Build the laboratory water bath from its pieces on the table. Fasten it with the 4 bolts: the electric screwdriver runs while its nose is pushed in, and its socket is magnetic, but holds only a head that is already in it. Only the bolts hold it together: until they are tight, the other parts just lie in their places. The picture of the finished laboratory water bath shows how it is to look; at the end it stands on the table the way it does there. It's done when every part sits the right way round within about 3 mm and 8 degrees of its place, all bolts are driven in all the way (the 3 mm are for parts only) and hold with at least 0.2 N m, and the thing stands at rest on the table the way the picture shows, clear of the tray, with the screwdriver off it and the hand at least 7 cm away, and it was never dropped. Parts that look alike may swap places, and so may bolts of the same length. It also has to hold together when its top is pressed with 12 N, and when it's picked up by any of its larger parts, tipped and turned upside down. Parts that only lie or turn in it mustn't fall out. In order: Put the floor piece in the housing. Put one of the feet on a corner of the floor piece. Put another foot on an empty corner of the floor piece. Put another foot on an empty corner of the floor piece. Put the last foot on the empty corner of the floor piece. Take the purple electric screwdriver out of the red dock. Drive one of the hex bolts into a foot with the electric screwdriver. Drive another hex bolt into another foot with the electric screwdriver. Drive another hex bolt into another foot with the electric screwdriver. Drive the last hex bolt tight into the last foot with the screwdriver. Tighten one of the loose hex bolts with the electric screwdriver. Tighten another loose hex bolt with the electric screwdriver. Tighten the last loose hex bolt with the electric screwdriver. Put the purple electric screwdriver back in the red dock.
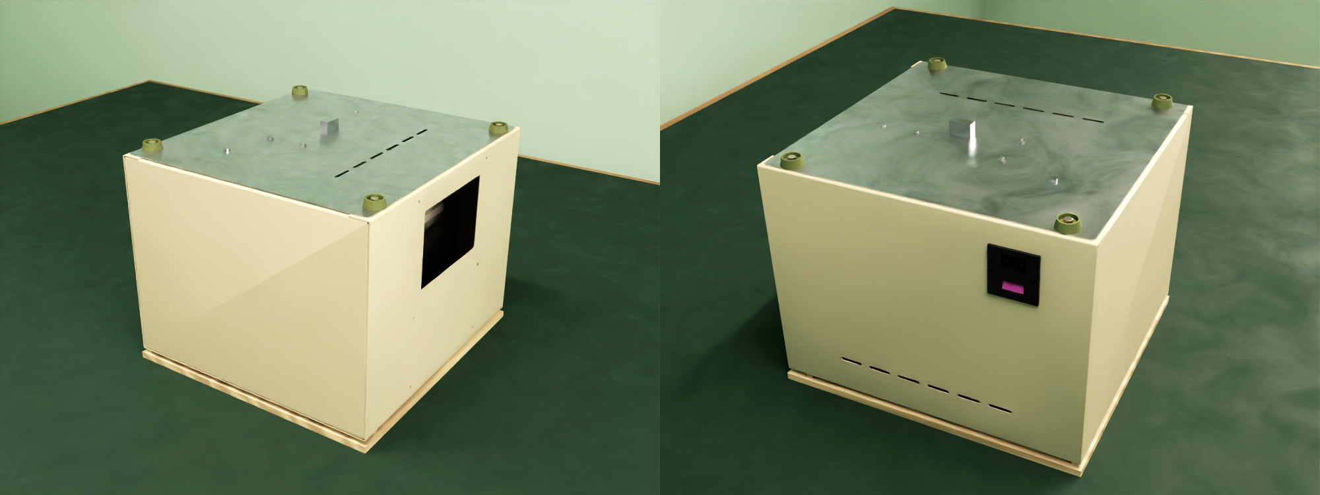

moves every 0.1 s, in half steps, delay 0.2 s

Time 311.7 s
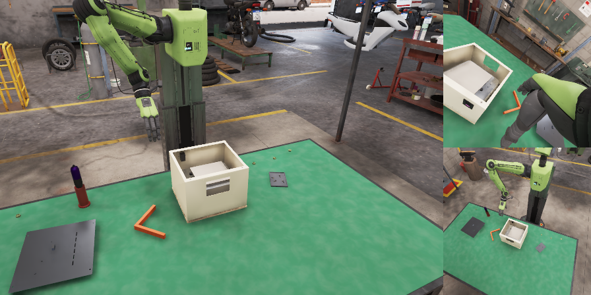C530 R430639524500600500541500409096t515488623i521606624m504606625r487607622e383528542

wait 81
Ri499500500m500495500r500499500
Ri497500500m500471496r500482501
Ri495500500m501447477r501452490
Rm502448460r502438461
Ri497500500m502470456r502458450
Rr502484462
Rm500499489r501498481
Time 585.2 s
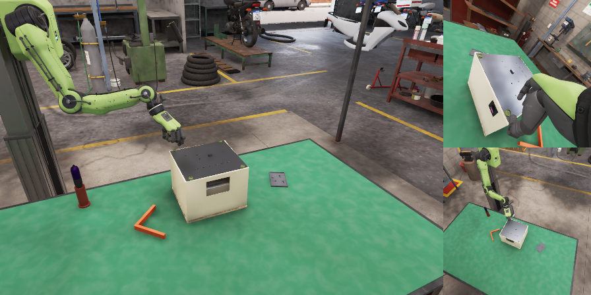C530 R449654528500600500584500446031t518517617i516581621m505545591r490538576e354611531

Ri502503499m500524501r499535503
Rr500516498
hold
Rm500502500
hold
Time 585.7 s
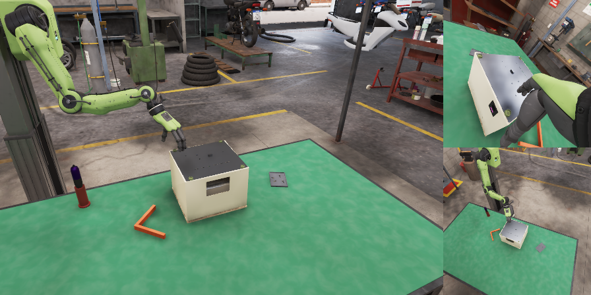C530 R449654528500600500584500446096t516488623i521603625m504605625r488605622e354611531

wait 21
R500494506499494499500
R503486514494484491500
R503482520492474486500
R498484524489470486500
R494488528489470486500
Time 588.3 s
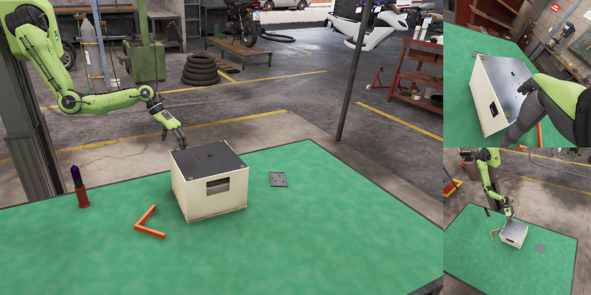C530 R449653529503600498587497451096t516488623i521604625m504606625r488607621e352612530

R493494530489470486500
R491498531489470486500
R488500534489470486500
R487500535489472486500
R484500535489472486500
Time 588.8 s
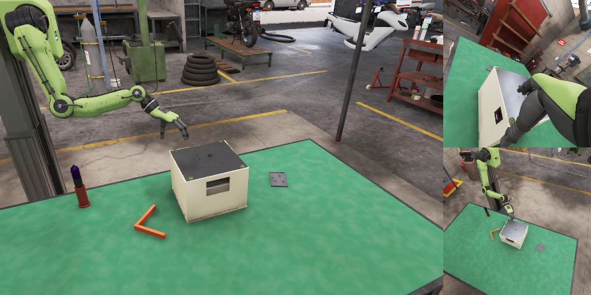C530 R448650536518598490596480479096t516488623i521604625m504606625r488607621e344616529

R481500535487472484500
R479500535487472484500
R479498535489472483500
R477498537487474482500
R481498530489478486500
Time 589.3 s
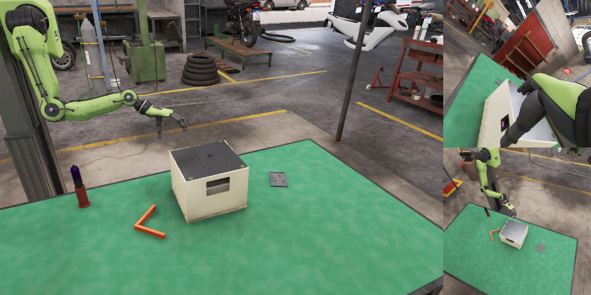C530 R444649545535593486594466508096t516488623i521604625m504606625r488607621e334619528

R490500515
hold
hold
hold
hold
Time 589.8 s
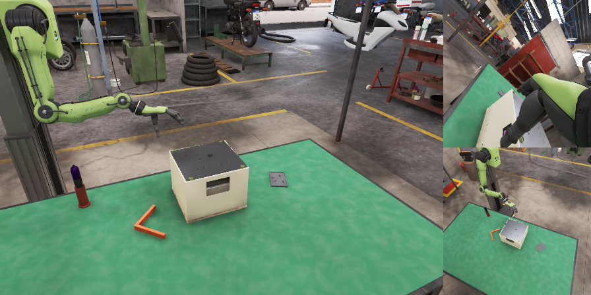C530 R441648551546587485587458524096t516488623i521604625m504606625r488607621e328621528

R499500499 B500500495
R496498487500502500500 B500500484
R490498465500504500500 B500500470
R483498443501508501500 B500500456
R476500436503510503500 B500500445
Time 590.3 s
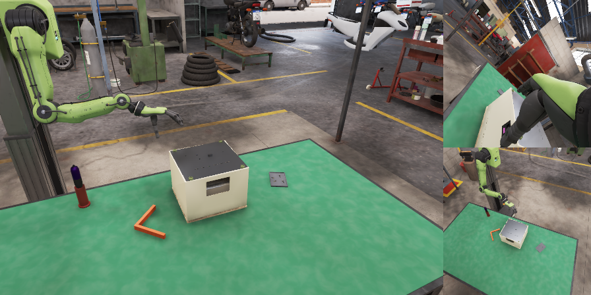C530 R439648544545588484588458521096t516488623i521604625m504606625r488607621e324620523

R475498440503508503500 B500500436
R478496452501506501500 B500500431
R483496466501506501500 B500500428
R487498479 B500500427
R493498490 B500500429
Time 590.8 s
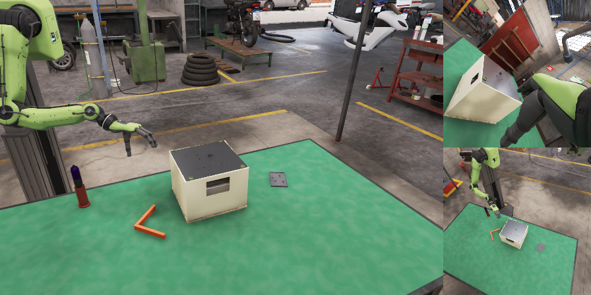C530 R418648501538589474591459495096t516488623i521604625m504606625r488607621e304614506

R501500501 B500500434
R511500511499498501500 B500500443
R524500521497496500500 B500500454
R537500531499494499500 B500500466
R544502539499492499500 B500500480
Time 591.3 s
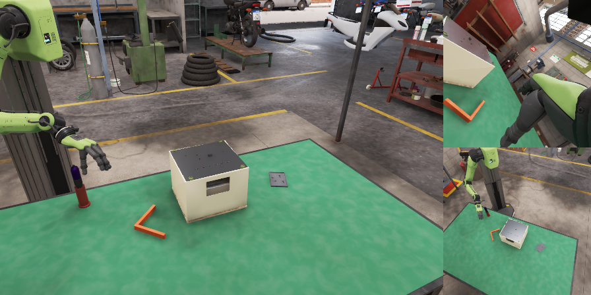C530 R386648467529589464587460470096t516488623i521604625m504606625r488607621e278614504

R549500544497490497500
R548500543497490500500
R536500534497494500500
R521502521500496500500
R507502510
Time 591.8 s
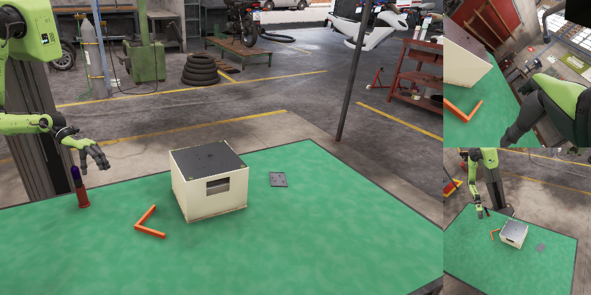C530 R392648472531588463587458473096t516488623i521604625m504606625r488607621e285620514

hold
hold
hold
hold
hold
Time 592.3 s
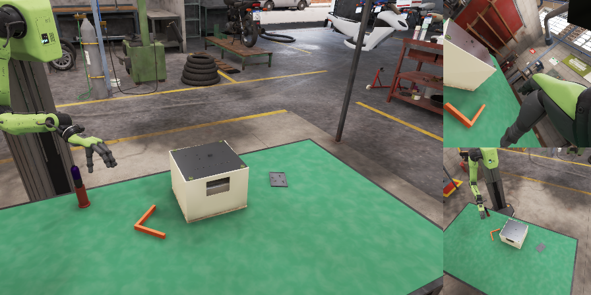C530 R393649474532588463587458474096t516488623i521604625m504606625r488607621e286621515

hold
hold
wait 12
R499500501
R490502507489490500500
R479506513477480500500
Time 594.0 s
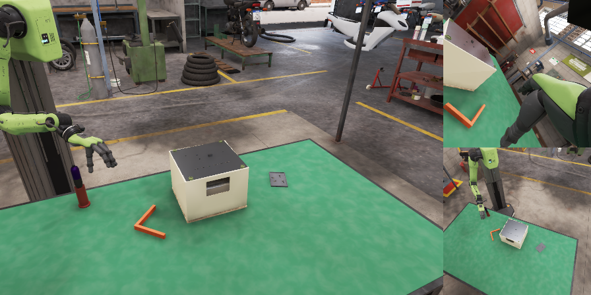C530 R393649474532588463587458474096t516488623i521604625m504606625r488607621e286621515

R472510517473478501500
R470510518473478501500
R470508521472476500500
R469510522472476500500
R467510521473478498500
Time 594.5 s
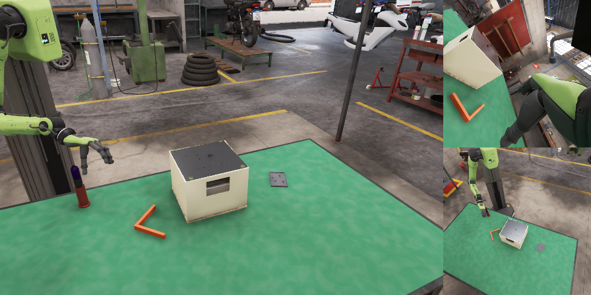C530 R387650478539579452590455500096t516488623i521604625m504606625r488607621e277621516

R464508521473478498500
R464508521472478500500
R466508522472480500500
R464508524472480500500
R460508525470480498500
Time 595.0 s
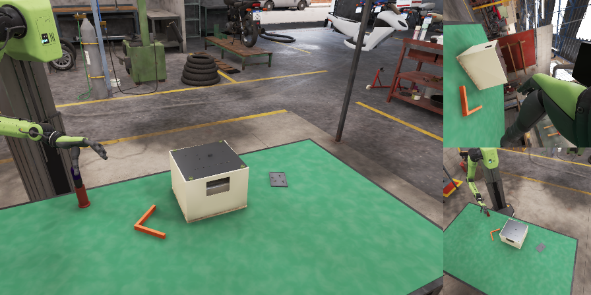C530 R379652483551564442586459530096t516488623i521604625m504606625r488607621e264618517

R457508525472480497500
R456508527470480496500
R456508527470480496500
R455510528470482496500
R450512532470484493500
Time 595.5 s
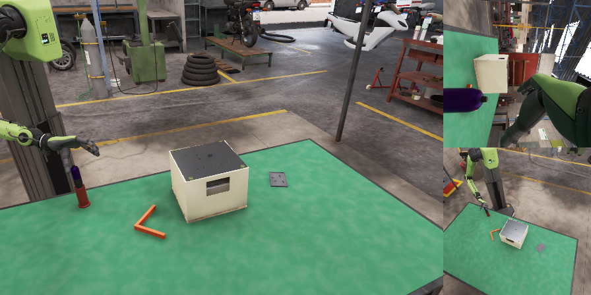C530 R367654491565543437576470558096t516488623i521604625m504606625r488607621e251614520

R446514536469486491500
R444520543468492487500
R444528549470500484500
R454548548472510486500
R469570545473518490500
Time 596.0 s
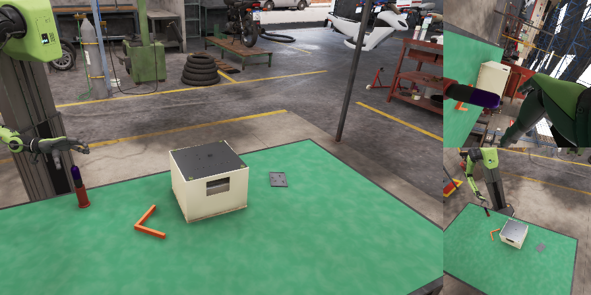C530 R353658502574517435567483572096t516488623i521604625m504606625r488607621e242612530

R486576531476518498500
R497574514480514505500
R501560501484508507500
R501544496489506508500
R499524496493502507500
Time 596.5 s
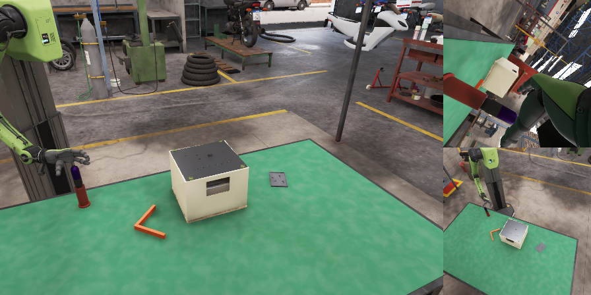C530 R348676508565500424576496565096t516488623i521604625m504606625r488607621e252620546

hold
R500500500
hold
hold
hold
hold
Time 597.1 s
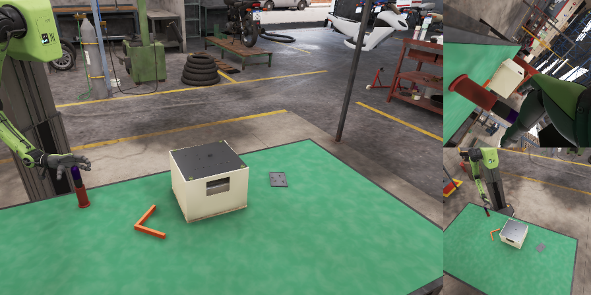C530 R348679507564500423577501564096t516488623i521604625m504606625r488607621e254621546

hold
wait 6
R504500487
R513500465500498500500
R524500445501496499500
R533500437
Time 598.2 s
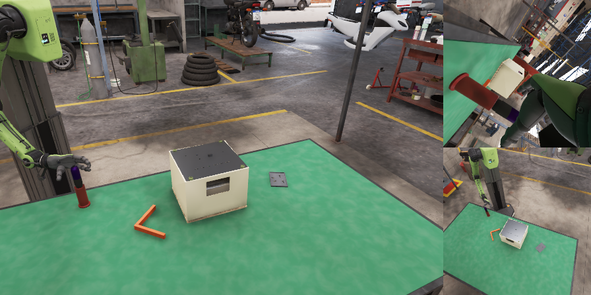C530 R348679505564500423577500564096t516488623i521604625m504606625r488607621e254621545

R536500442
R533500456
R527500471499502501500
R520502478
R514500486
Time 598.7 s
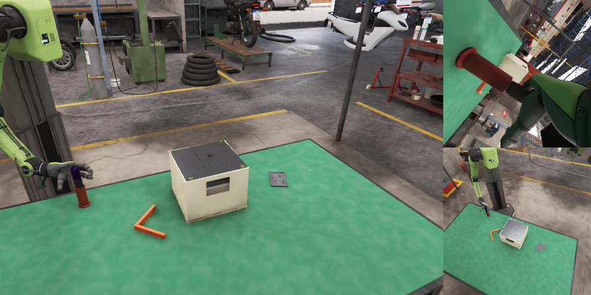C530 R357679490565500424576500565096t516488623i521604625m504606625r488607621e263623533

R506500494
R501500499
Ri500503499
hold
Ri500501500
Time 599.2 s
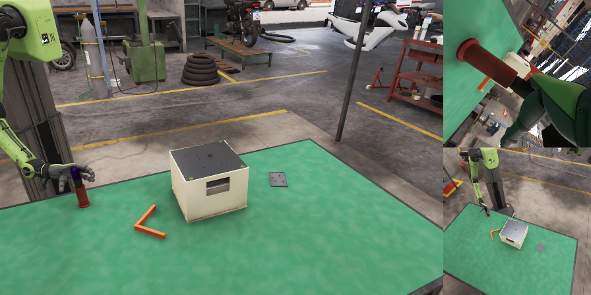C530 R359679488565500424576500565096t516488623i521604625m504606625r488607621e265623532

Rt502507502i500483503m500494500r500499500
Rt509528504i500449494m501468496r500479502
Rt515554495i500436465m501438468r501442485
Rt514559483i500458440m501445446r502434453
Rt509544480m501472448r502458440
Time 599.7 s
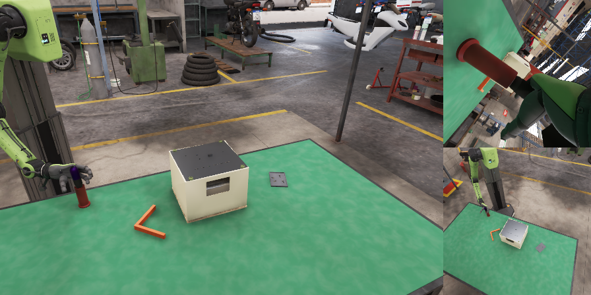C530 R359679488565500424576500565030t525517627i521554616m505568618r488578622e265623532

Rt503524484m500494474r501489456
Rt502509492i500506489m500500490r501501481
Rt501507494i500507490m500502492r500503489
Rt500508493i500507490m501502491r500504489
Rt499505497i500508490m501503491r500504489
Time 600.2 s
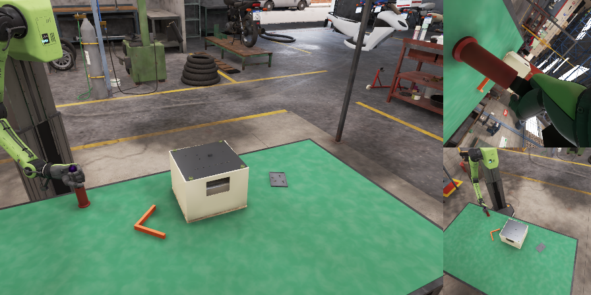C530 R360678488564500423577500564000t534560606i520537571m505537571r490535567e266624532

Rt500502498i500508489m500504491r500505489
Rt501502499i500509489m500505491r500506488
Ri500510488m500505491
Rm500506491r499507488
Rm500507491r499508488
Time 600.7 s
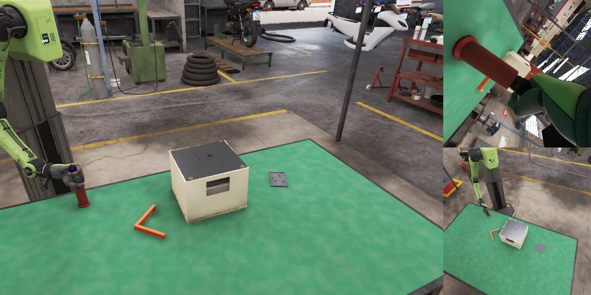C530 R360678488564500423577500564000t535562604i520536569m505535568r491534565e266624532

Rm500508491r499509487
hold
hold
Rr500509487
hold
Rm500509492
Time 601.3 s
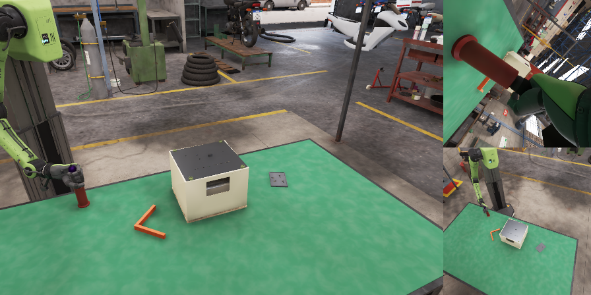C530 R360679488564500423577500564000t535562604i520536568m505535567r491533563e266624532

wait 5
Rr499509487
hold
Rm501509492
hold
Rm500509493
hold
hold
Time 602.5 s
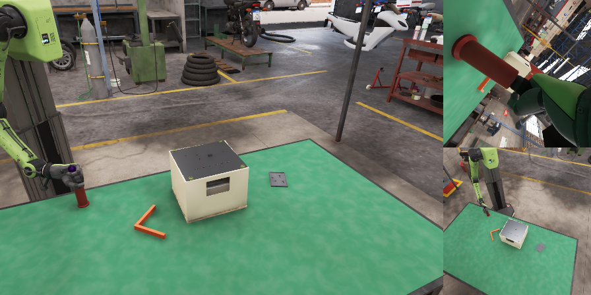C530 R360679488564501423577500564000t535562604i520536568m506535568r491533562e265624532

hold
hold
Rr500509488
hold
hold
hold
hold
hold
hold
hold
hold
Rm500509493
hold
hold
Rr499509488
Ri500511490
hold
hold
hold
Rt499503498
hold
hold
Ri501511490
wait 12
Rr499510489
hold
hold
hold
hold
Rr500509488
hold
hold
hold
hold
hold
Rr499509488
hold
hold
Rm500509492
hold
hold
hold
hold
hold
hold
Ri500511490
hold
hold
hold
hold
hold
Ri501511490r500509487
hold
hold
hold
hold
Rr499509488
hold
hold
hold
hold
R494486497500498503500
R501460493503496509500
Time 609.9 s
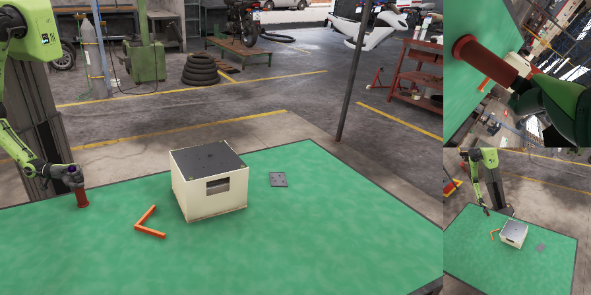C530 R360679488564501423577500564000t535562603i520536568m505536568r491533562e265624532

R507428493501492510500
R509410497500490508500
R508404503501486504500
R510404507501484501500
R523412509503488497500
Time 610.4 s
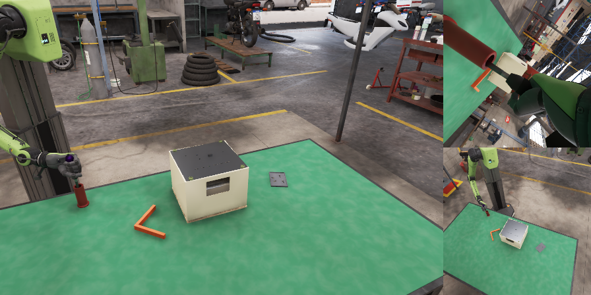C530 R362661487569507428572505570000t535562603i520536568m506536568r491533562e252617525

R544426507507496490500m500509493
R559458503510508490500
R569502499514518497500
R568530498516522504500
R559538500514520509500
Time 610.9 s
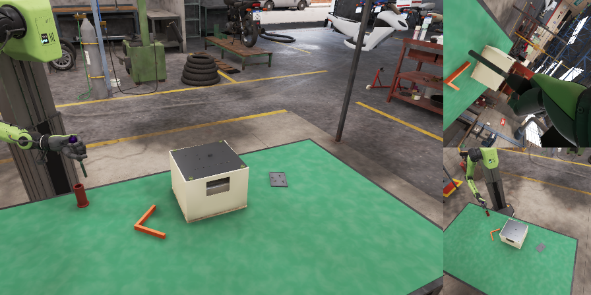C530 R374647488568508428573497568000t535562603i520536568m506536568r491533562e257618524

R541528502510512507500
hold
R497500500
hold
R497498500501500501500i500510489
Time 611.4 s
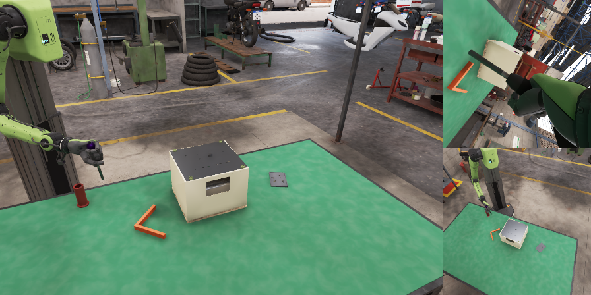C530 R384654488560516422579495561000t535562603i520536568m506536568r491533562e269624531

hold
hold
hold
B500500501
R500498506r499510489 B500500508
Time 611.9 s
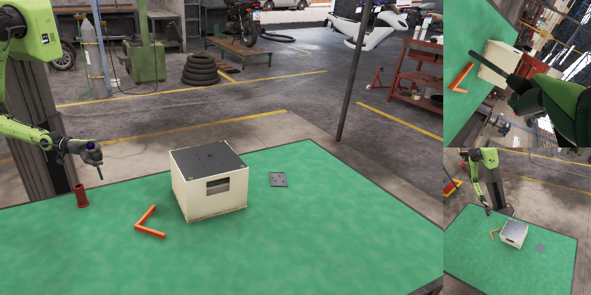C530 R384654488560516422579495561000t535562603i520536568m506536568r491533562e268624530

R508498514 B500500519
R520496526500502500500i501511490 B500500532
R528496534499502499500 B500500544
R529496538499502499500 B500500555
R528498540500502500500m499509493 B500500564
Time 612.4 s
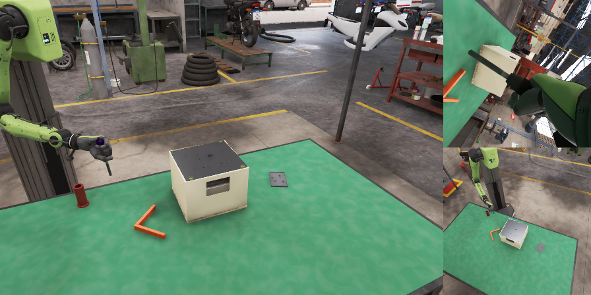C530 R393653499565516426576495565000t535562603i520536568m506536568r491533562e273625533

R524500536501502501500 B500500569
R517500528501502501500 B500500573
R510498521m500509493 B500500575
R504498516 B500500576
B500500573
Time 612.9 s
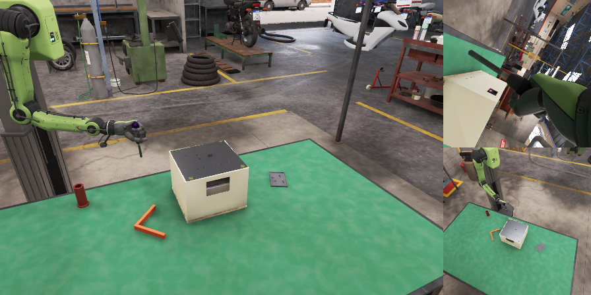C530 R421653544582515445556496582000t535562603i520536568m505536568r491533562e297628546

R496498496 B500500569
R493498484r499510490 B500500561
R492498474500498500500 B500500553
R493498465501498499500 B500500542
R493498459503498500500 B500500531
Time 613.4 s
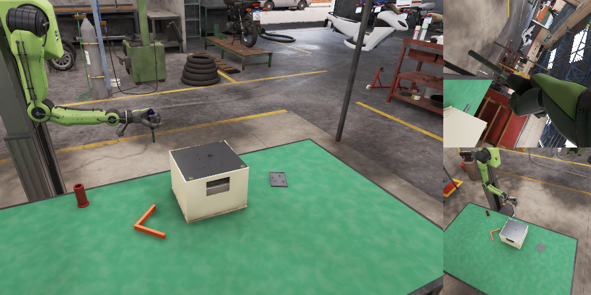C530 R428653576592515465536496593000t535562603i520536568m505536568r491533562e307628549

R493498453501496501500 B500500518
R495498452500496503500
R498500455 B504500500
R499502467500498503500 B509500499
R503504483 B515500500
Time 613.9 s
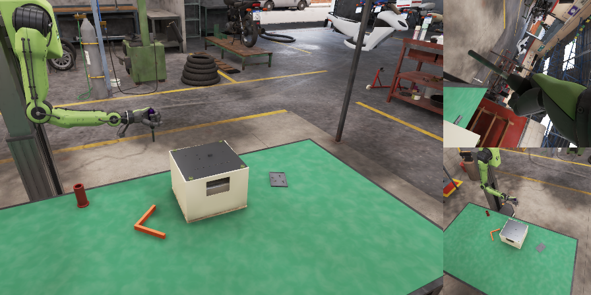C530 R429653575596516476525495597000t535562603i520536568m505536568r491533562e312625537

R504504496500500503500m501509493 B520500500
B526500500
B531500500
B536500500
B540500500
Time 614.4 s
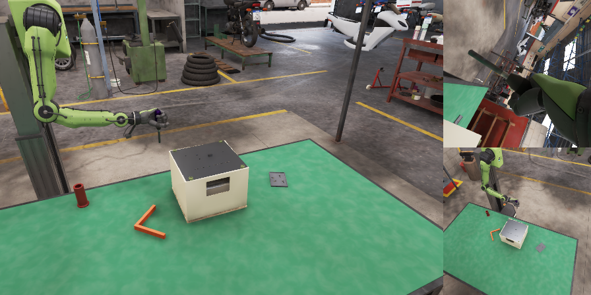C530 R438653576596517476525495597000t535562603i520536568m506536568r491533562e320624538

Rm500509493 B545500500
B550500500
B554500500
B557500500
Ri500511490m499509493 B561500500
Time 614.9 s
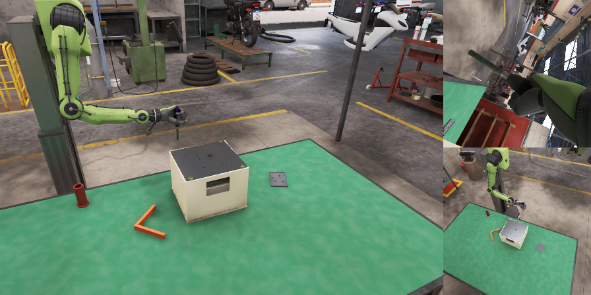C530 R464654586596517476525495597000t535562603i520536568m506536568r491533562e348624548

B564500500
B566500500
B568500500
B571500500
B572500500
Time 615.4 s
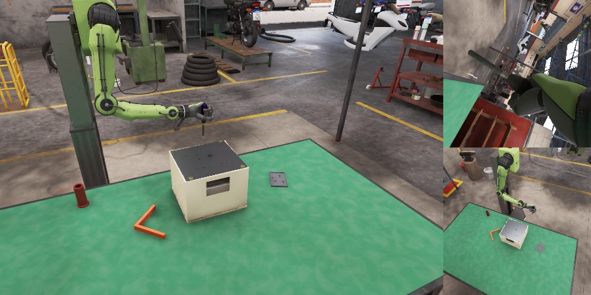C530 R497654598596517476525495597000t535562603i519536568m505536568r491533562e381624561

B573500501
B574500501
Rr500509489 B574500500
B573500500
Rm501509493 B572500500
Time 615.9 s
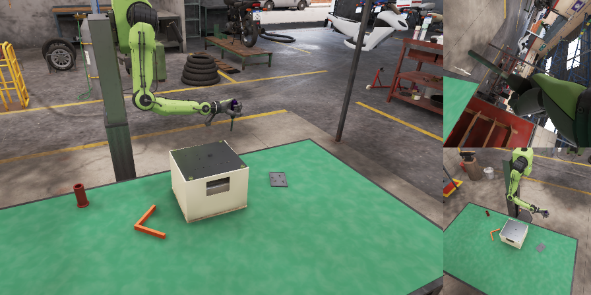C530 R531654611596517476525495597000t535562603i519536568m505536568r491533562e411624572

B571500500
B570500500
Ri501510490 B567500500
B566500500
B563500500
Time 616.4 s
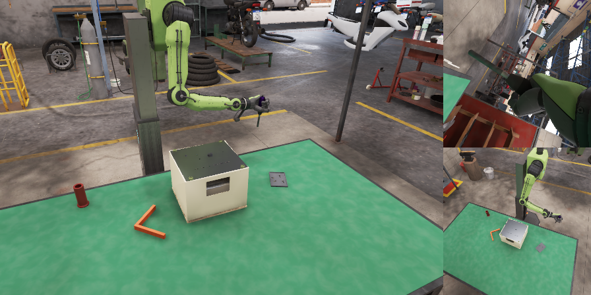C530 R568654625596517476525495597000t535563603i520536568m506536568r491533562e448624586

B559500500
Rm499509493 B556500501
Rr499509489 B552500501
B548500500
B543500500
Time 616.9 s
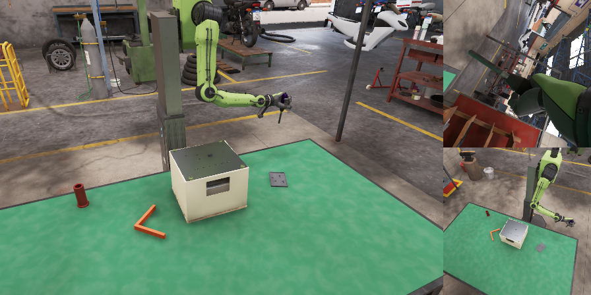C530 R601654638596517476525495597000t535563603i520536568m505536568r491533562e484624600

B538500500
B534500500
Rm500509493 B529500500
B523500500
B518500500
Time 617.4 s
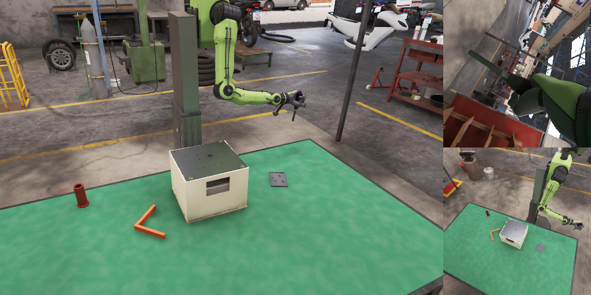C530 R620654645596517476525495597000t535563603i520536568m505536568r491533562e503624607

B512500500
B507500500
B502500498
R496498493 B500500491
R499500482500498503500 B499500479
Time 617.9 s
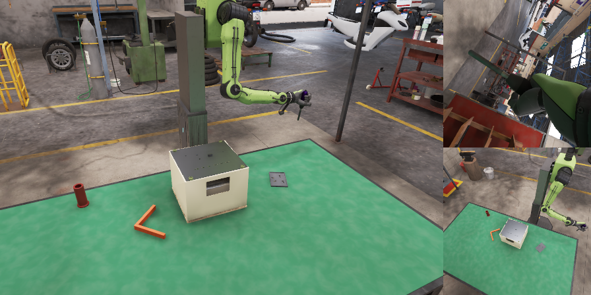C530 R626654647596517476525495597000t535563603i520536568m505536568r491533562e509624609

R499502467 B500500467
R500504460500498506500 B500500457
R499504462500498506500r499509489 B500500448
R497504466500498506500 B500500440
R496506470500500506500 B500500433
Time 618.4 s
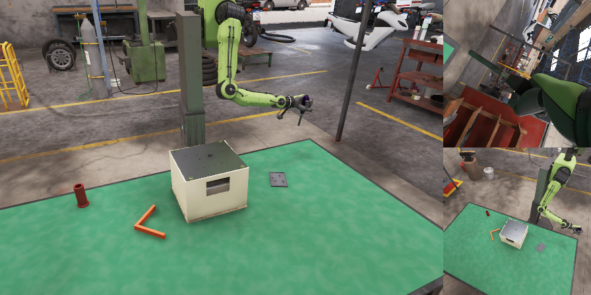C530 R621655621592519465536497593000t535563603i520536568m505536568r491533562e501621598

R496506473500500506500 B500500428
R497504477 B500500424
R497502483501500504500 B500500422
R497502489 B500500422
B500500423
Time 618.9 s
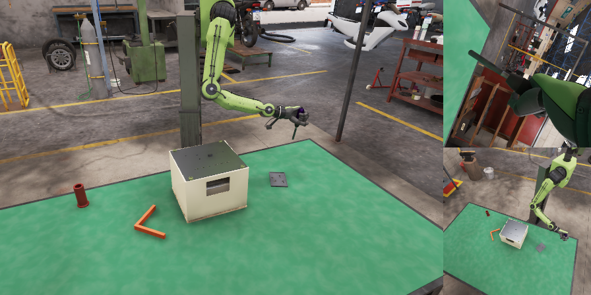C530 R600657578578523442560498580000t535563603i520536568m505536568r491533562e480618590

R500498503 B500500427
R503496509500500500500m501509493 B500500432
R507494516499500499500r499510490 B500500439
R511494520 B500500447
R514492523500500497500 B500500456
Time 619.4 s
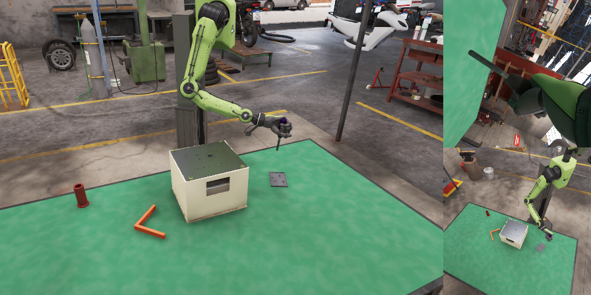C530 R571656550560522423579498561000t535563603i520536568m506536568r491533562e459618593

R517492526499500496500 B500500466
R521492527497500497500m500509493 B500500477
R524492530497502497500 B500500488
R525492531499502496500m499509493
R524492527
